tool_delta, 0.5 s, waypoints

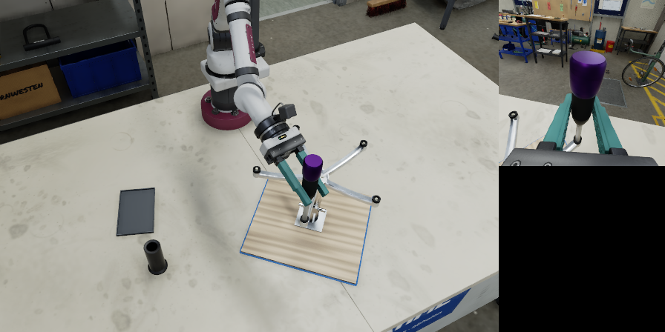R 126 710 547, 51 37 -78, -84 0 -55, 31. Camera 1014, 0 75 66, 100 0 0

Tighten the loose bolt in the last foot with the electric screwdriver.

R506502461505500498469
